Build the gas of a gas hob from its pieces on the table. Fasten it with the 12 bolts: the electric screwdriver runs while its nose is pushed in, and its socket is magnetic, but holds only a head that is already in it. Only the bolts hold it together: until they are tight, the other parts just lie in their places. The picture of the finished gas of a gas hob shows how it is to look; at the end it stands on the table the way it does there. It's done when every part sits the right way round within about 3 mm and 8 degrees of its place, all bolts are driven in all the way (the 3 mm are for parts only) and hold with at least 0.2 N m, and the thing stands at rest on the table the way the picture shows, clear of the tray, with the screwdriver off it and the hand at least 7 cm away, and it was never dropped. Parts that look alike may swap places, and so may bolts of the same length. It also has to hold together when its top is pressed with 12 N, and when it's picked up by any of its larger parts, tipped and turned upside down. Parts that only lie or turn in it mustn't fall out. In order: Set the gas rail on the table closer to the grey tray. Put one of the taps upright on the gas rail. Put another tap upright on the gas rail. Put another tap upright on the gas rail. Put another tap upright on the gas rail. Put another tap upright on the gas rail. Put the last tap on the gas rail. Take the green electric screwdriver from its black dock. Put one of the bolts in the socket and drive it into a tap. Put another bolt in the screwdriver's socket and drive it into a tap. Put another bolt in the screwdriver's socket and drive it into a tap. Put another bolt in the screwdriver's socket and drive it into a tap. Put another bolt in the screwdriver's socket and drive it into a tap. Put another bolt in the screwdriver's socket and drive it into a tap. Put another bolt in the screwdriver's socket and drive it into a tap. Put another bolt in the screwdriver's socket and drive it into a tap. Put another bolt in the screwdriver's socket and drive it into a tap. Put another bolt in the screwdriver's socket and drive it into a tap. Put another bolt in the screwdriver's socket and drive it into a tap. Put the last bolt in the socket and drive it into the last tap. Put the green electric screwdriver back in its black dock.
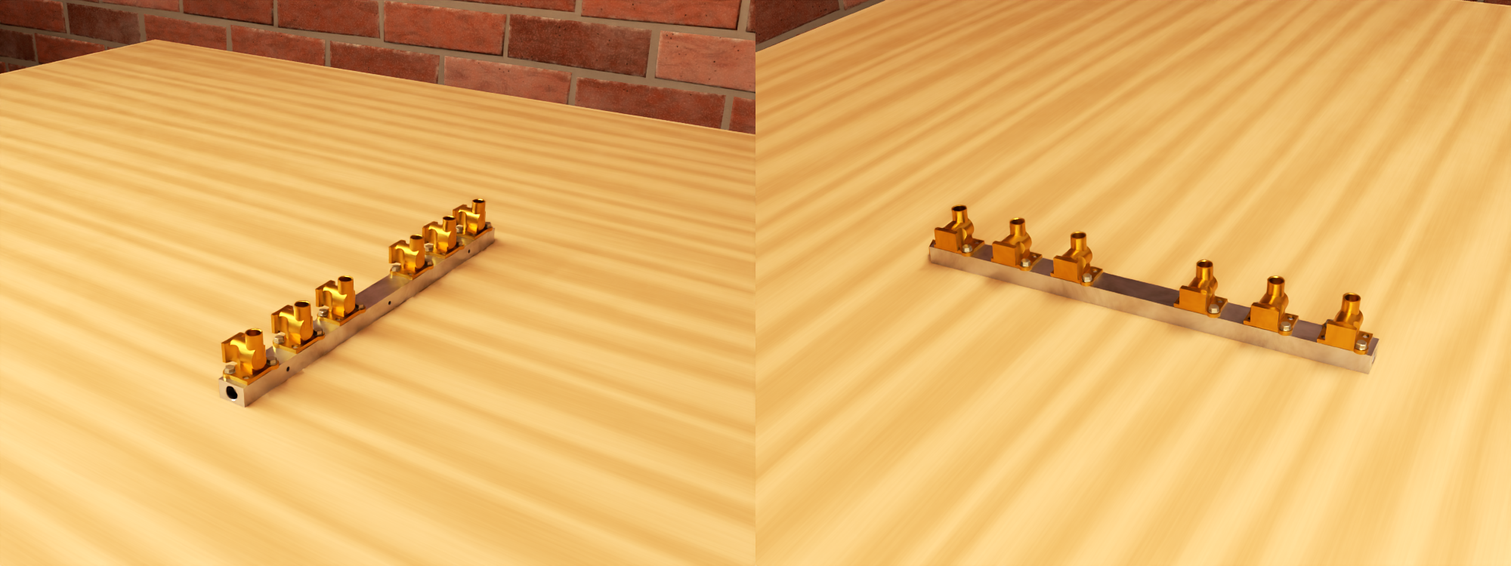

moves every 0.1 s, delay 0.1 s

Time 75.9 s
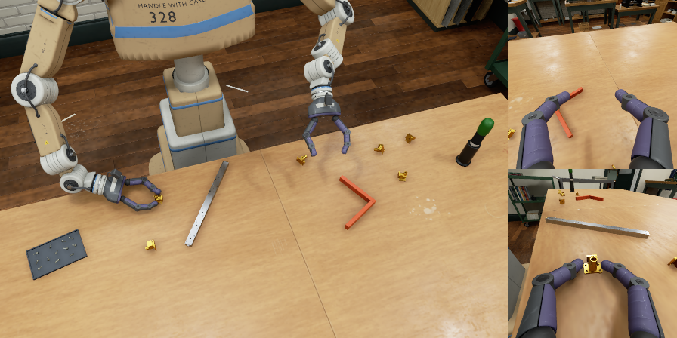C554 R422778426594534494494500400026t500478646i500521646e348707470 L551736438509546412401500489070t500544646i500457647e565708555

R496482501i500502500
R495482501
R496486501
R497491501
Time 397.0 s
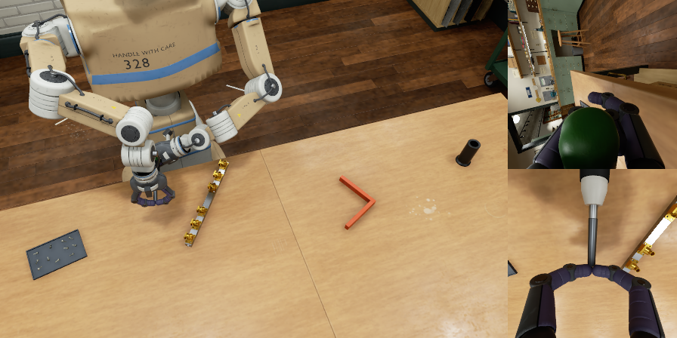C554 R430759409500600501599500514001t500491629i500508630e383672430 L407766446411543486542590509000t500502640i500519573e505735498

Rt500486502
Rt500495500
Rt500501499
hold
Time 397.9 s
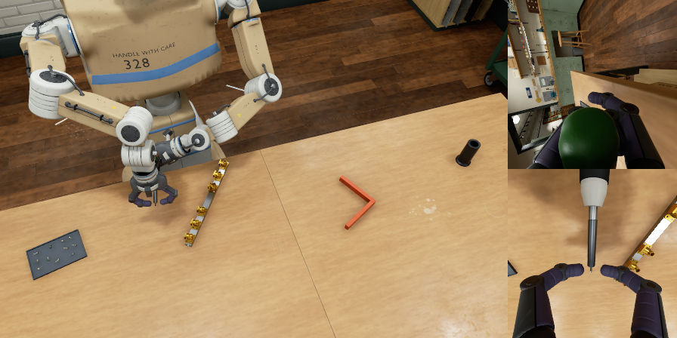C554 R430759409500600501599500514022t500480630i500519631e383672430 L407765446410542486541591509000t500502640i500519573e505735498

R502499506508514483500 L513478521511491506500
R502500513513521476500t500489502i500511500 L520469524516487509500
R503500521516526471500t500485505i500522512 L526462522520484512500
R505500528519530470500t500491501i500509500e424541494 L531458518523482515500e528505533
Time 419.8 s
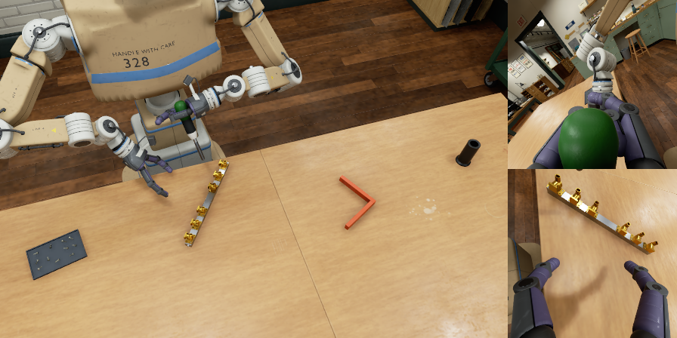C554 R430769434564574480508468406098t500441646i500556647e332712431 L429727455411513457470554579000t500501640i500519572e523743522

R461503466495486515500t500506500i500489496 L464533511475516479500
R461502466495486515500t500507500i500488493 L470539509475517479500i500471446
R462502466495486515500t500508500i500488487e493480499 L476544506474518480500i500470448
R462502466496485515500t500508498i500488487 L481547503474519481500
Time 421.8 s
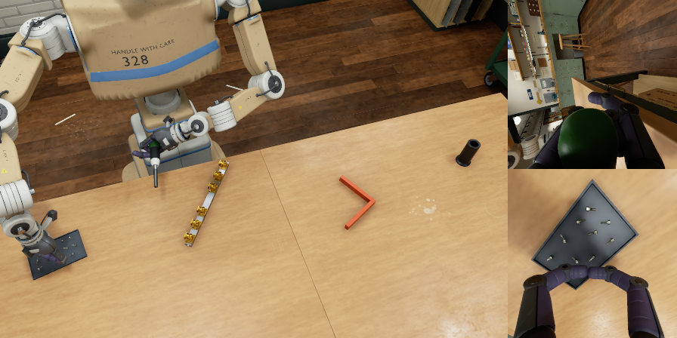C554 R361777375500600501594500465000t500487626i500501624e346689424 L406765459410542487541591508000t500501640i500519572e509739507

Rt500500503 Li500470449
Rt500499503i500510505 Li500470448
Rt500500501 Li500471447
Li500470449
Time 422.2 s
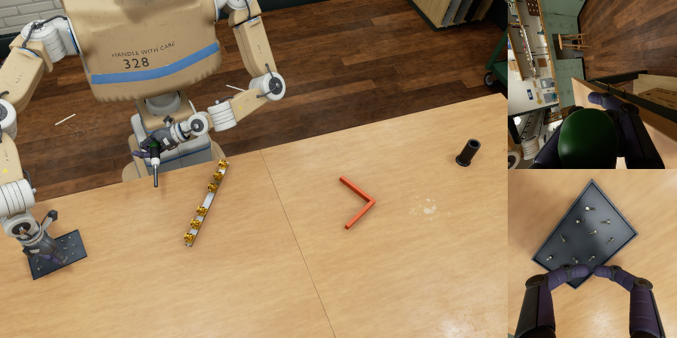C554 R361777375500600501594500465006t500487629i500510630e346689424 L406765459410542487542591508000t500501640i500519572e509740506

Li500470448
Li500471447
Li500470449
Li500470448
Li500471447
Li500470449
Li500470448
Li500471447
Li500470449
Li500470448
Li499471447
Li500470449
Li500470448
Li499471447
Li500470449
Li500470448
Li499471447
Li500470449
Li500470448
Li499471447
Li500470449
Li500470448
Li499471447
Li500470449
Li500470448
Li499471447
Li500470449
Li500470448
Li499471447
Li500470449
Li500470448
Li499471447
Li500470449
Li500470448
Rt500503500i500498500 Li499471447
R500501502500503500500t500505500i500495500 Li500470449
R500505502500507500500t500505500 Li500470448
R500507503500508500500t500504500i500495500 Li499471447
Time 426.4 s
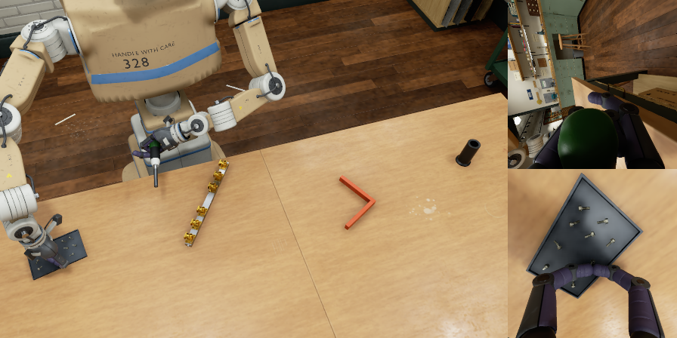C554 R361781375500600501590500455000t500493630i500507631e347692424 L406765459410542487542591508000t500501640i500519572e509740506

R501500510 Li500470448
R500499512t500504498i500492496 Li499471447
R500498513t500503499i500494497 Li500470449
R500495510t500501500i500495498 Li499470448
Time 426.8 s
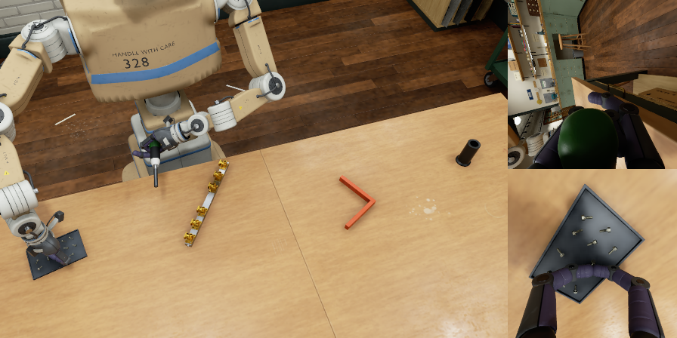C554 R361782378500600501590500456000t500494629i500506630e343692424 L406765459410542487542591508000t500501640i500519572e509740506

R499491505t500499500i500499499 Li499471447
R500487502t500495501i500505501 Li500470449
R500487502t500494501i500506501 Li499470448
R501490502 Li499471447
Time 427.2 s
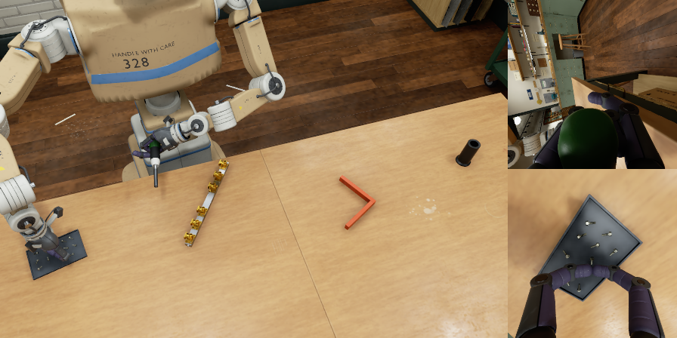C554 R361778380500600501590500456000t500491630i500508630e339690425 L406765459410542487542591508000t500501640i500519572e509740506

R500494502i500503500 Li500470449
Li499470448
Li499471447
Li500470449
Li499470448
Li499471447
Li500470449
Li499470448
Li499471447
Li499470449
Li499470448
Li499471447
Li499470449
Li499470448
Li499471447
Li499470449
Li499470448
Li499471447
Li499470449
Li499470448
Li499471447
Li499470449
Li499470448
Li499471447
Li499470449
Li499470448
Li499471447
Li499470449
Li499470448
Li499471447
Li499470449
Li499470448
Li499471447
Li499470449
Li499470448
Li499471447
Li499470449
Li499470448
R501500502 Li499471447
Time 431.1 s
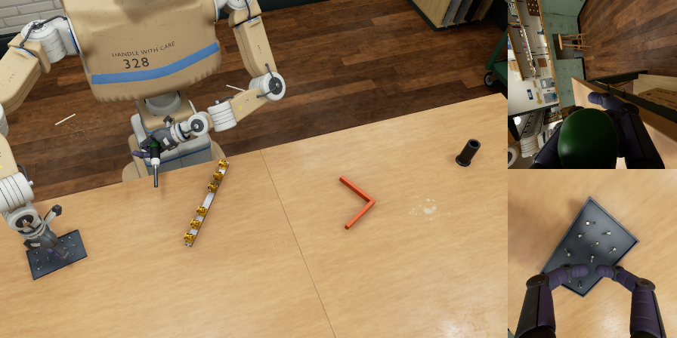C554 R361777380500600501590500456008t500487630i500512631e339689425 L406765459410542487542591508000t500501640i500519572e509740506

R501502503 Li499470449
R501504504500498500500 Li499470448
R501507504500497500500 Li499471447
R501508504 Li499470449
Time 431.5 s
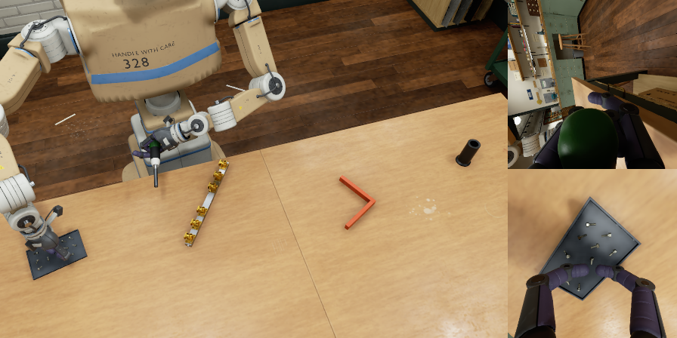C554 R361779380500600501590500457008t500487630i500512631e339690425 L406765459410542487542591508000t500501640i500519572e509740506

R501507503499499500500 Li499470448
R500504502 Li499471447
R500503502 Li499470449
R500501502 Li499470448
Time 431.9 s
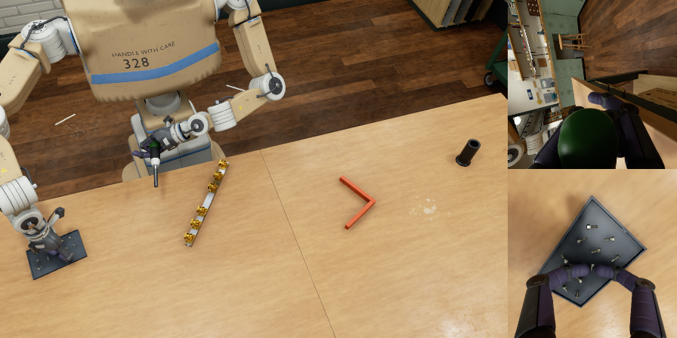C554 R361782381500600501591500458008t500487630i500512631e339692425 L406765459410542487542591508000t500501640i500519572e509740506

Li499471447
Li499470449
Li499470448
Li499471447
Li499470449
R501500502 Li499470448
Li499471447
Rt500502500i500498500 Li499470449
Rt500504499i500495498 Li499470448
R500501502t500505497i500493496 Li499471447
R500500502t500504498i500493497 Li499470449
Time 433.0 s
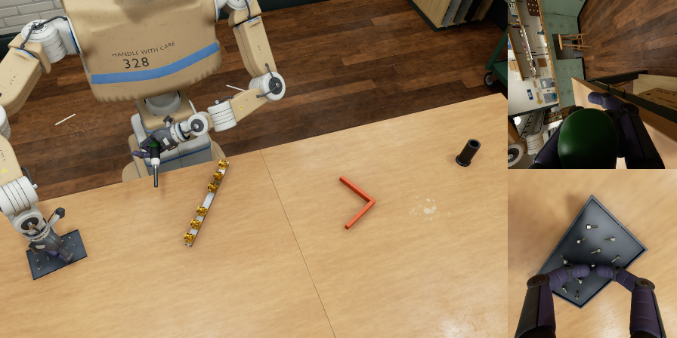C554 R361782381500600501591500458005t500489629i500510630e339692425 L406765459410542487542591508000t500501640i500519572e509740506

Li499470448
R501499502t500500501i500500501 Li499471447
R501500502t500499501i500502501 Li499470449
Rt500499502 Li499470448
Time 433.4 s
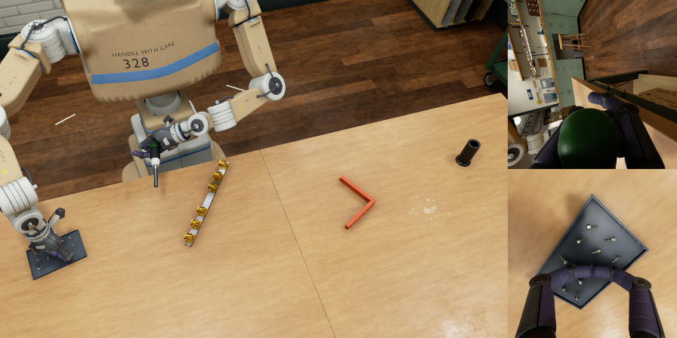C554 R361783381500600501591500458000t500492628i500506628e339692425 L406765459410542487542591508000t500501640i500519572e509740506

Ri500502502 Li499471447
Li499470449
Rt500501501i500499500 Li499470448
Rt500503500i500496499 Li499471447
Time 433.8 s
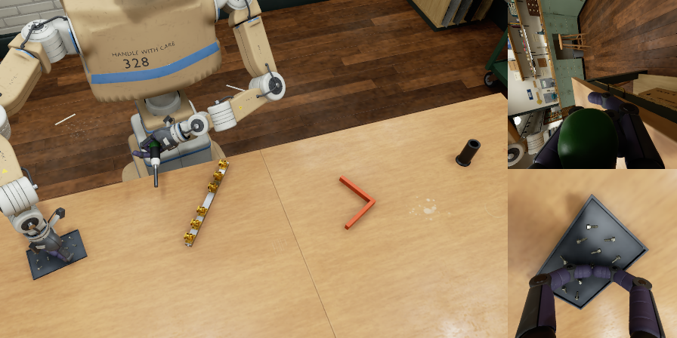C554 R361783381500600500591500458000t500492628i500507628e339692425 L406765459410542487542591508000t500501640i500519572e509740506

Ri500496498 Li499470449
Rt500502500i500497499
R500501502i500496498 Li499471447
Rt500503499i500495498 Li499470449
hold
Li499471447
Li499470449
Re505516500
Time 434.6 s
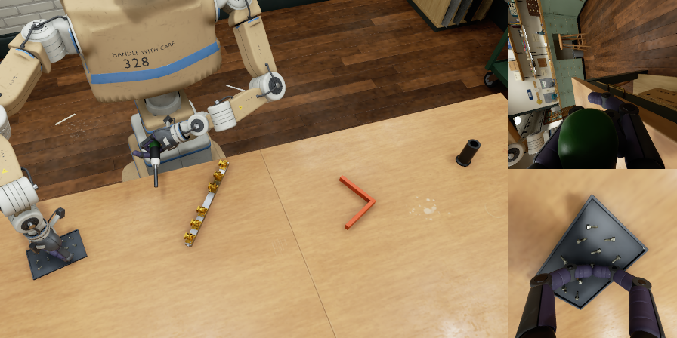C554 R361783381500600500591500458000t500492628i500507629e339692425 L406765459410542487542591508000t500501640i500519572e509740506

Li499471447
Rt500504498i500493496 Li499470449
R500497503t500506497i500490494
R500493503t500507497i500489494 Li499471447
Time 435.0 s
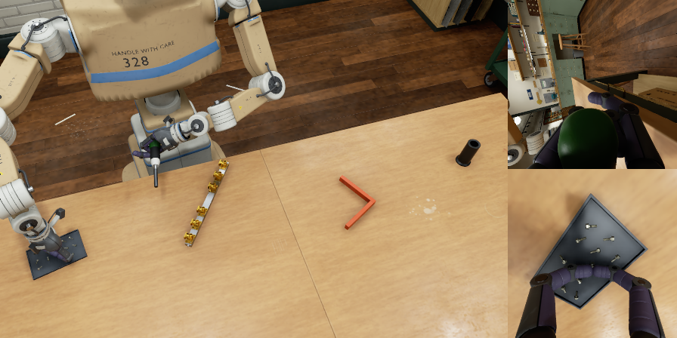C554 R361783380500600500591500458000t500493628i500507629e339696425 L406765459410542487542591508000t500501640i500519572e509739506

R500490502t500507496 Li499470449
R503489503i500488493e503491498
R510485506500498500500 Li499471447
R519482509500495500500e507485497 Li499470449
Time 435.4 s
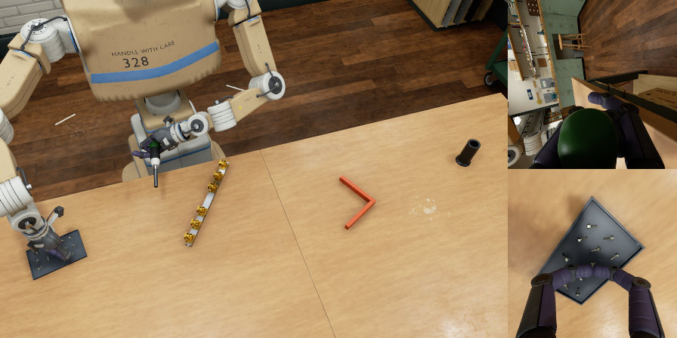C554 R362780381500600501591500458000t500493629i500507629e339694425 L406765459410542487542591508000t500501640i500519572e509739506

R531482514500492500500e513482496
R540485517500490500500e520480496 Li499471447e501501498
R546485519500489500500e526479496 Li499470449
R548486520501489500500e531480497 Le501502497
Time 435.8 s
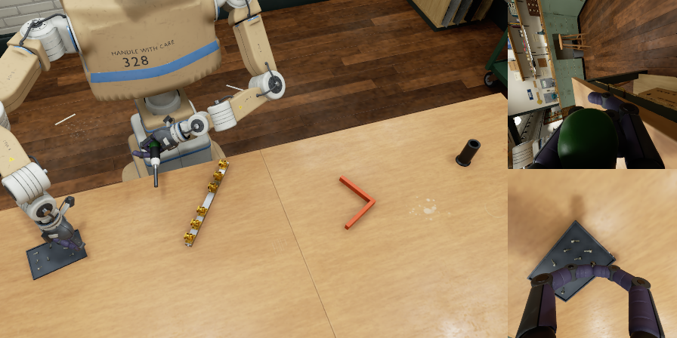C554 R373774385500600500595500468000t500493629i500507630e342686424 L406765459410542487541591508000t500501640i500519572e509739506

R548485519500489500500 Li499471447
R546489521500489501500 Li499470449
R549485521500489500500
R548486521501489500500e539487504 Li499471447
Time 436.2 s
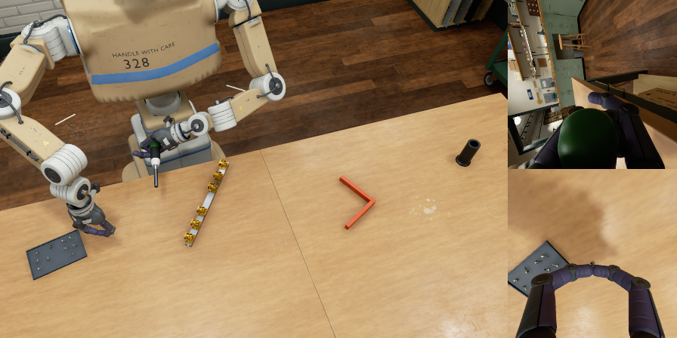C554 R393769392499600500599501483000t500493629i500506630e354680424 L406765459410542487542591508000t500501640i500519572e509740506

R548486521501489499500 Li499470449e500499500
R548486521500488500500
R547486521500489500500 Li499471447
R545488521500489500500t500506497i500490494 Li499470449
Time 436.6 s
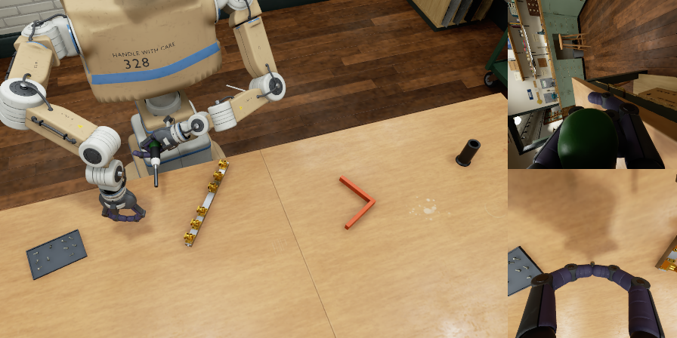C554 R413763400499600501600501499000t500493629i500506629e369674426 L406765459410542486541591508000t500501640i500519572e509740506

R538488519500491499500t500504498i500494496
R528490518500493499500t500502500i500496498 Li499471447
R515494514500496499500 Li499470449
R506497509 L500498500
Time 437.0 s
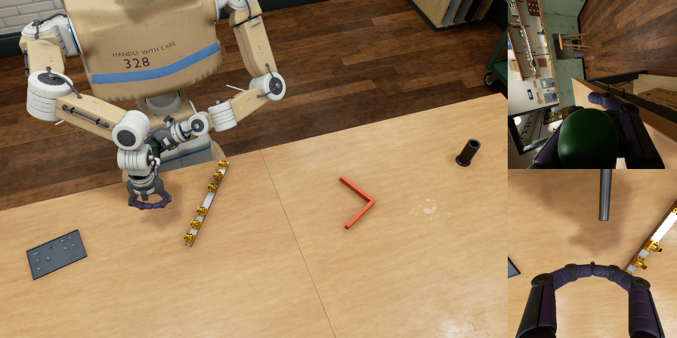C554 R429759407499600501599501512000t500493629i500506630e382673430 L406765459410542487541591508000t500501640i500519572e509740506

R501498505t500502499 L500499496i499471447
L501499491i499470449
L502498485
L504498481i499471447
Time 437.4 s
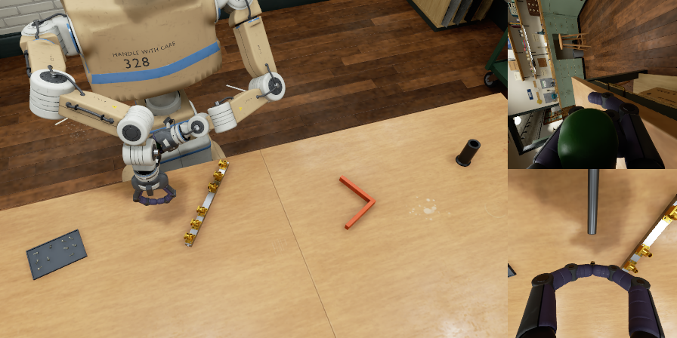C554 R431759410500600501599500514000t500493629i500506630e383673430 L406765457410542487541591508000t500501640i500519572e508739505

L503498483i499470449
L502498489
L501498495i499471447
Li499470449
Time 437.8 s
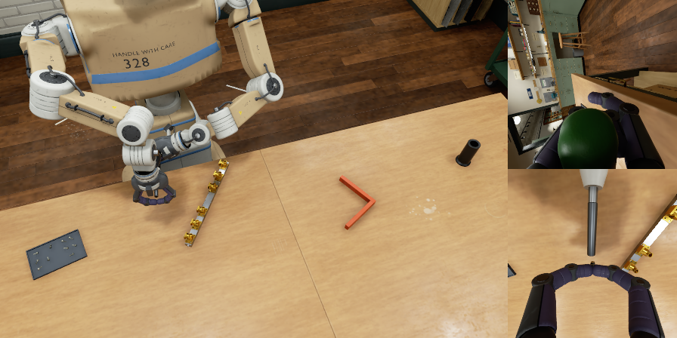C554 R430759409500600501599500514000t500493629i500506630e383673430 L407765450410542487541591508000t500501640i500519572e507736501

Ri500495497
Li499471447
Li499470449
hold
Li499471447
Li499470449
hold
Li499471447
Li499470449
hold
Li499471447
Li499470449
hold
Li499471447
Li499470449
hold
Li499471447
Li499470449
hold
Ri500495496 L500499500i499471447
L501499498i499470449
L501498497
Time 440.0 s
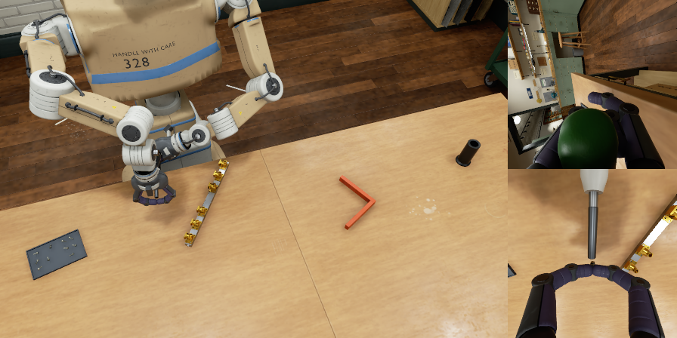C554 R430759409500600501599500514000t500493629i500506630e383673430 L407765450410542487541591508000t500501640i500519572e506736501

L501498497i499471447
L500498496i499470449
L501498495
L501498494i499471447
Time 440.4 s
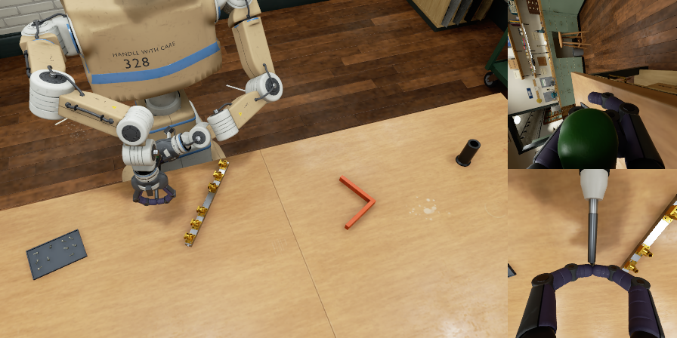C554 R430759409500600501599500514000t500494629i500506630e383673430 L407765448410542487541591508000t500502640i500519572e506735500

L501498494i499470449
L502498495
R500499504i500494496 L502498496i499471447
Li499470449
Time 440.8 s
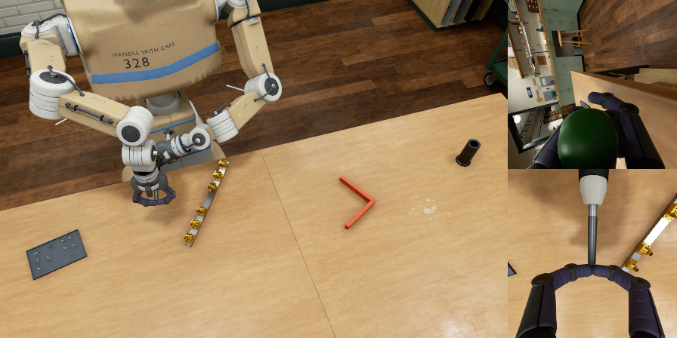C554 R430759409500600500599500513000t500493629i500507630e383673430 L407766446410542486541591508000t500501640i500519572e505735499

Rt500504498i500493495 L501498498
Rt500505497i500492495 Li499471447
Ri500492495 L501497500i499470449
Ri500494497 L501497502
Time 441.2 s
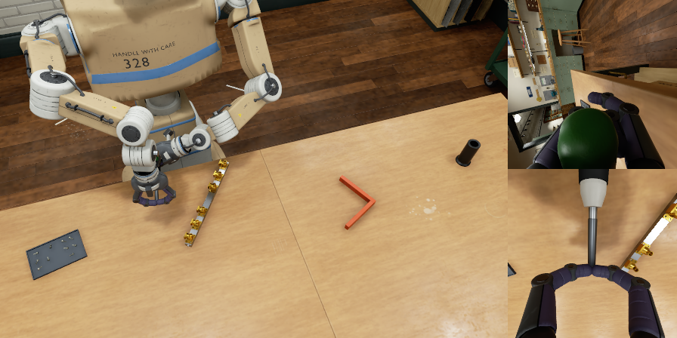C554 R431759409500600500599500514000t500493630i500506629e383673430 L408766446411542485541591508000t500501640i500519572e505735499

Ri500495498 L501498503i499471447
L500498503i499470449
Rt500505497i500493497 L500498502
Rt500506496i500493496 Li499471447
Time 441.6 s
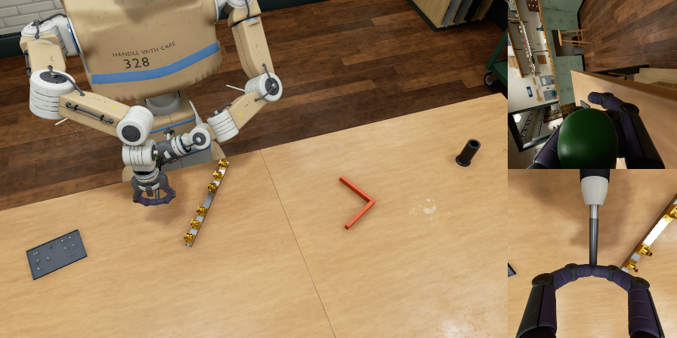C554 R431759409500600501599500514000t500494630i500505629e383673430 L408765447410542485541591508000t500502640i500519572e506735499

Ri500492495 Li499470449
Rt500505497i500493496
Rt500504498i500494497 Li499471447
Ri500493496 Li499470449
Rt500505497i500492495
Rt500506497i500491495 Li499471447
Rt500506496 Li499470449
Rt500507496i500490494
Ri500489493 Li499471447
Rt500508495i500488492 Li499470449
Ri500487492
Ri500487491 Li499471447
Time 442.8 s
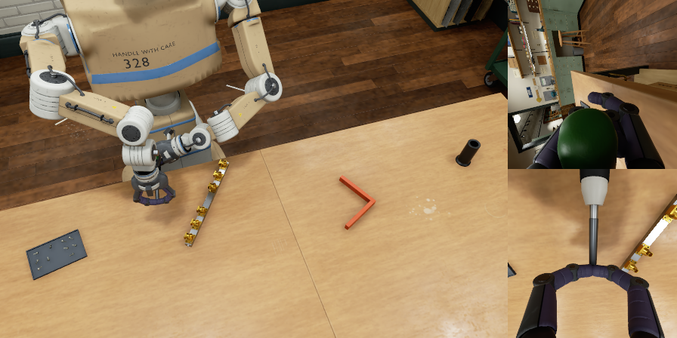C554 R430759409500600501599500514000t500495629i500505629e383673430 L408766447410542486541591509000t500502640i500519572e506735499

Rt500509494i500486491 Li499470449
Ri500485490
Rt500510493i500484489 Li499471447
Li499470449
hold
Li499471447
Li499470449
hold
Li499471447
Li499470449
hold
Li499471447
Li499470449
Li499470449
Li499471447
Li499470449
Li499470449
Li499471447
Li499470449
Li499470449
Li499471447
Li499470449
Li499470449
Li499471447
Rt500508494i500487491 Li499470449
Rt500499498i500497496 Li499470449
Rt500489500i500510500 Li499471447
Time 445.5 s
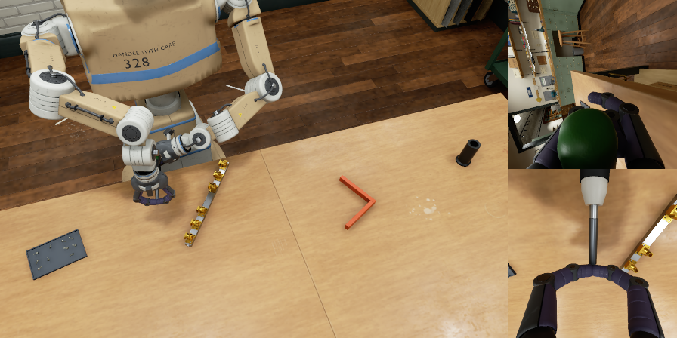C554 R430759409500600501599500514000t500495629i500505630e383673430 L408766447410542486541591509000t500502640i500519572e505735499

Rt500486501i500515501 Li499470449
Rt500488502 Li499470449
Rt500493502 Li499471447
Rt500497501i500503501 Li499470449
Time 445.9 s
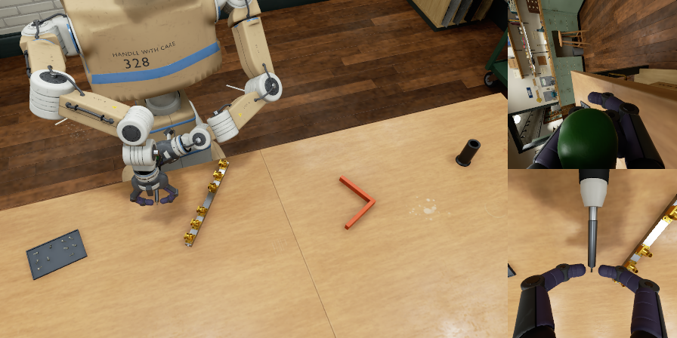C554 R431759409500600501599500514019t500482630i500517630e383673430 L408765447410542486541591508000t500502640i500519572e505735499

Rt500499500 Li499470449
Li499471447
Li499470449
Li499470449
Li499471447
R500499500500501499500 L501496504501499500500i499470449
R500499498501503497500 L502493510502497501500i499470449
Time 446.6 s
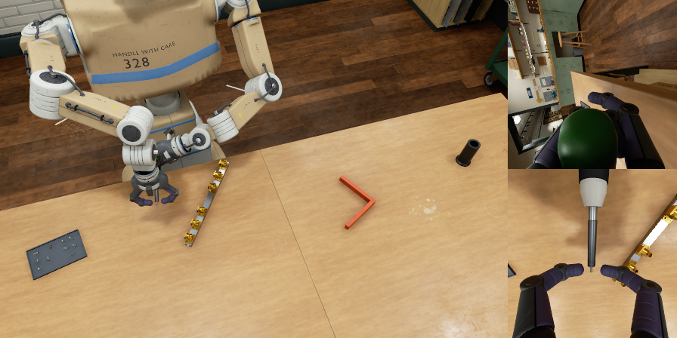C554 R430759409500600501599500514022t500480630i500519631e383673430 L408765447410542487541591508000t500502640i500519572e505735499

R500499500504507491500 L506486516507494503500i499471447
R500499504508514483500 L511476521512490506500i499470449
R500499511512520476500t500489501i500512500 L518466521518485510500i499470449
R500500518516525472500t500485506i500524514e426531486 L524460519522483513500i499471447
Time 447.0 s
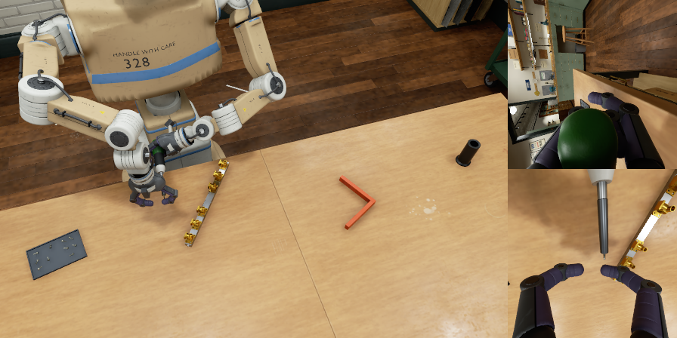C554 R431759409513599505599487503022t500480630i500519631e374675427 L410760452410539483536591521000t500502640i500519572e510738505

R502500524519529471500t500491501i500510500 L529456513525482516500i499470449e525505525
R506500528521531472500t500493504i500515511 L531456507526482517500i499470449
R510502532523532476500t500483511i500518507e445545509 L534459502528483519500i499471447
R514501535524532479500t500472513i500532510 L537460496528483521500i499470449
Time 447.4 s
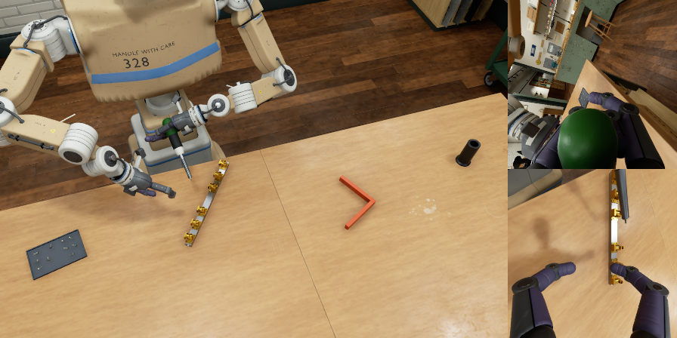C554 R433760418553584514581456460049t500468633i500534637e345690424 L422744457409529471508582557000t500502640i500519571e520741516

R519504540525532482500t500465509i500531504 L540466491528484523500i499470449
R525506543526533484500t500476504 L543470486529484525500i499471447
R529506543524532486500t500486500i500511499 L543478482529486526500i499470449
R532508544523532488500t500493499 L545485479529487528500i499470449
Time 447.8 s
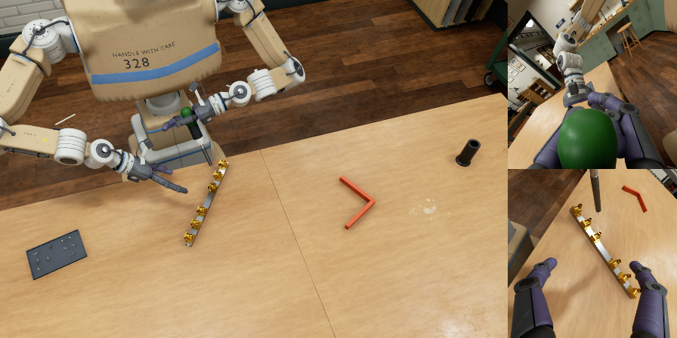C554 R442761432577563509541462417121t500432647i500570647e333707429 L437730453410515458470549582000t500501640i500519571e527741524

R533507542520531489500i500502500e522549518 L540495481525489525500i499471447
R534507542518531490500 L532504485519492520500i499470449
R530508538515528491500 L520509491512495512500i499470449
R525511533512525493500 L510510496506497506500i499471447
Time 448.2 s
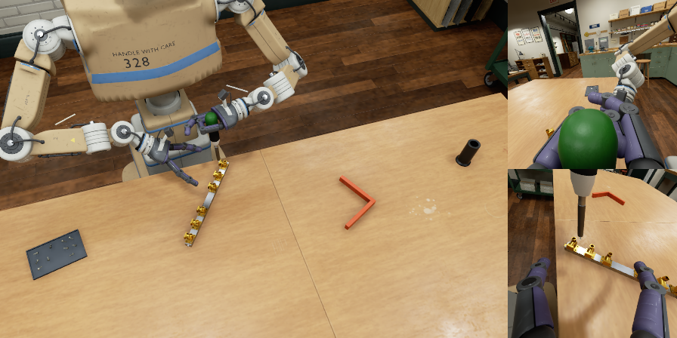C554 R456764448586550489495486401126t500425646i500574646e341727436 L454727445415502448448503585000t500501640i500519571e529742532

R516512522508518495500 L503506499i499470449
R508511513504511497500 L500502501501499500500i499470449
R502507505 Li499471447
R500503502 Li499470449
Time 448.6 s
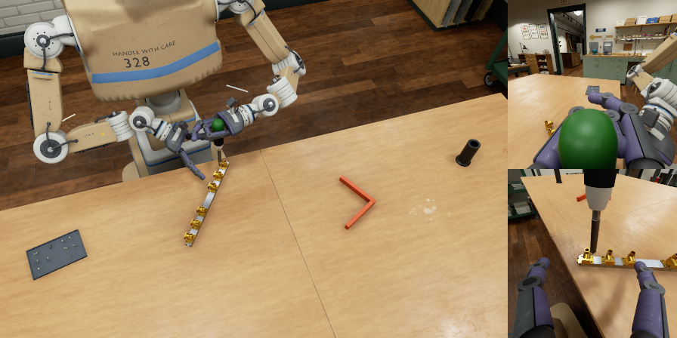C554 R463769457584547473470500405126t500425646i500574647e351745452 L457730444416499446446495584000t500501640i500519571e528744534

L499499500i499470449
Li499470449
Li499471447
Li499471447
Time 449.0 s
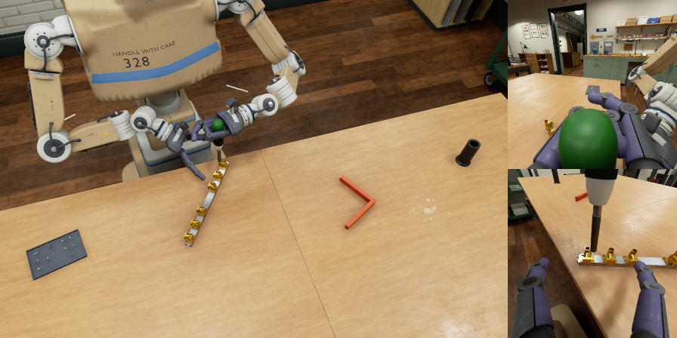C554 R464770458584546472468500405126t500425646i500574647e352747453 L457731443416500445445495584000t500501640i500519571e528744534

Li499471447
Li499470449
Li499470449
Li499471447
Li499471447
Li499470449
Li499470449
Li499471447
Li499471447
Li499470449
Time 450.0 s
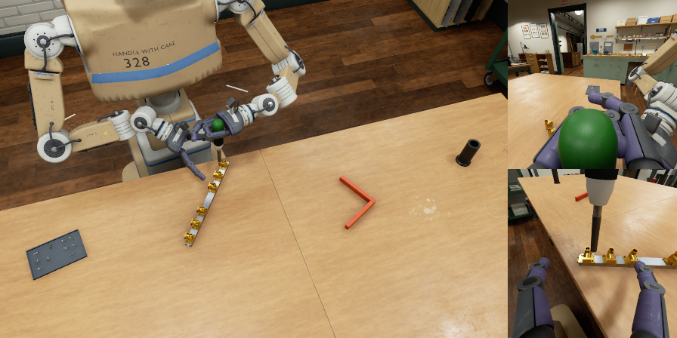C554 R464770458584546472468500405126t500425646i500574647e352747453 L457730443416500445445495584000t500501640i500519571e528744534

Li499470449
Li499471447
Li499471447
Li499470449
Li499470449
Li499471447
Li499471447
Li499470449
Li499470449
Li499471447
Li499471447
Li499470449
Li499470449
L499499500i499471447
L500501499i499471447
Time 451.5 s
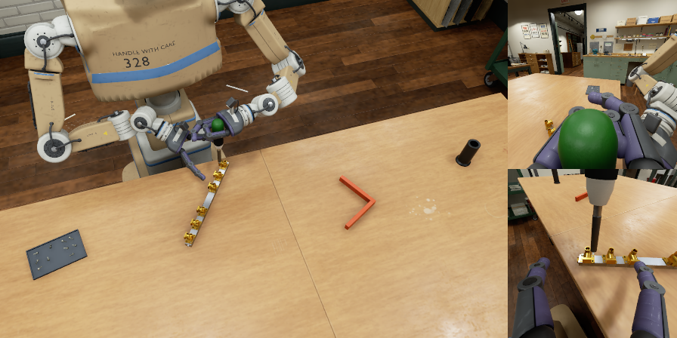C554 R464770458584546472468500405126t500425646i500574647e352747453 L457731443416500445445495584000t500501640i500519571e528744534

L501504499i499471447
L501507500i499470449
L500508500i499470449
L499508501i499471447
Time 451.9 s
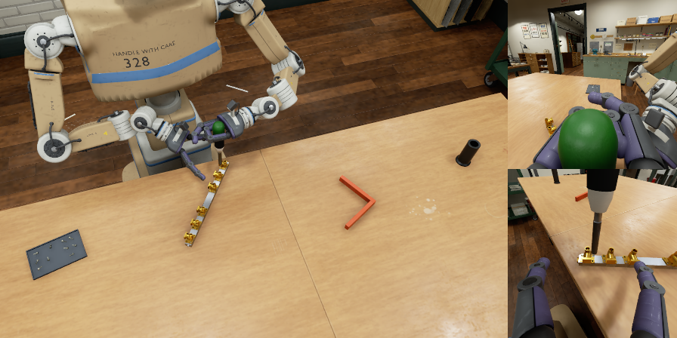C554 R464770458584546472468500405126t500425646i500574647e352747453 L458733443416500445446495584000t500501640i500519571e528744534

L499506501i499471447
L499504502501500499500i499471447
Li499470449
Li499470449
